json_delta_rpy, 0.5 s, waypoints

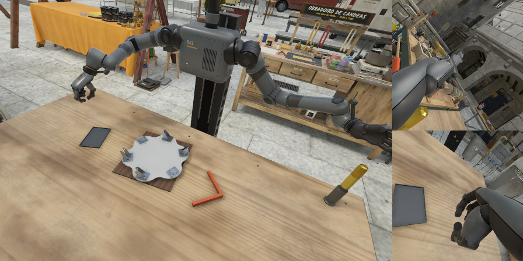R 521 -430 144, 0 0 -100, 97 -25 0, 2, tips 17 33 108, 25 60 109, 6 44 75, -13 40 67. L 329 768 331, 98 -16 12, -15 -98 -9, 0, tips 67 -95 79, 27 -81 104, 6 -85 111, -16 -79 106. Camera 1036 405 690, -72 -30 -63, -46 88 11

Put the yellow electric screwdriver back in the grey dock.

{"done": true}
